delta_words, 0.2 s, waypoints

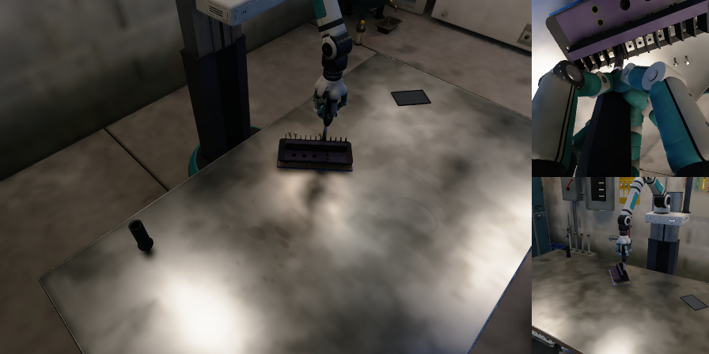R 203 783 951, 1 100 0, -20 0 98, 16, tips 0 -20 144, 9 -15 141, 13 -3 136, 9 11 133, -20 17 139. Base. Camera 973, -1 76 65, 100 1 0

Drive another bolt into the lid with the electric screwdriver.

R left 2 down 2 away 3 tipaway 0 close 4t501528481i477519478m466498480r491474490l540468477 B500500500
